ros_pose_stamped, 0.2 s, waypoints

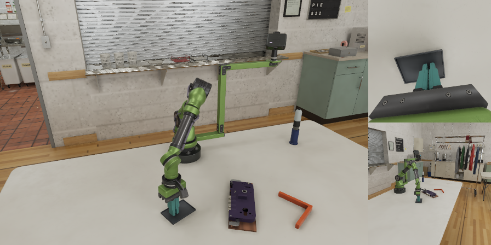R 405 -171 19, 3 1 -100, 40 -91 1, 6. Camera 1160 -344 725, -88 26 -40, 29 96 -2
pose: {position: {x: 0.4054, y: -0.1707, z: 0.0195}, orientation: {x: 0.978, y: 0.207, z: 0.016, w: 0.000}}
gripper: {position: 0.0061}

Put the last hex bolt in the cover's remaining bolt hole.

pose: {position: {x: 0.4083, y: -0.1636, z: 0.0395}, orientation: {x: 0.976, y: 0.215, z: 0.028, w: -0.013}}
gripper: {position: 0.0043}
